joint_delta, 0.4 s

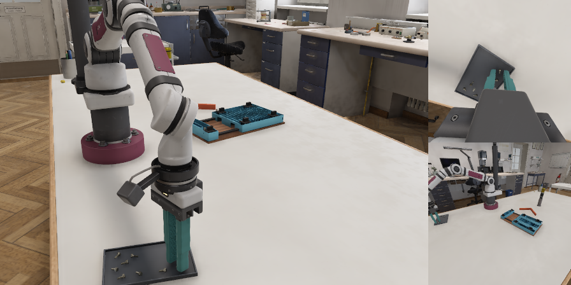R joints 87 63 62 -20 64 -123, 24 -529 781, -3 -1 -100, 34 -94 0, 17. Camera -107 -1009 1186, 35 86 -38, 93 -38 0

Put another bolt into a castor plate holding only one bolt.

R378485582172470852510
